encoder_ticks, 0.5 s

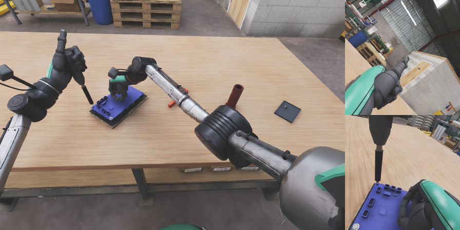R joints 59 0 -30 47 47 -60 -7, 655 28 42, -17 30 -94, 87 50 0, 0, tips 17 42 106, 19 52 107, 7 45 63, -10 43 56, -22 42 51. L joints 35 19 -20 83 119 -25 0, 650 61 255, 18 -97 14, -97 -20 -17, 0, tips 67 -95 80, 22 -39 74, 5 -34 69, -11 -33 68, -29 -43 74. Torso joints 230. Base. Head -18 42. Camera 140 -26 517, 61 -23 -76, -31 -95 4
2723,2046,1705,2584,2585,1369,1967,0,17,42,106,19,52,107,7,45,63,-10,43,56,-22,42,51,2445,2270,1818,2991,3400,1763,2049,0,67,-95,80,22,-39,74,5,-34,69,-11,-33,68,-29,-43,74,230,0,0,2048,1842,2525

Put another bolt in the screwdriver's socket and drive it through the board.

2722,2046,1705,2586,2585,1369,1967,0,20,57,97,22,39,99,7,45,63,-11,44,55,-21,41,52,2443,2267,1823,2983,3402,1755,2039,0,65,-95,80,22,-39,72,5,-35,65,-11,-35,64,-29,-43,72,230,0,0,2048,1842,2525
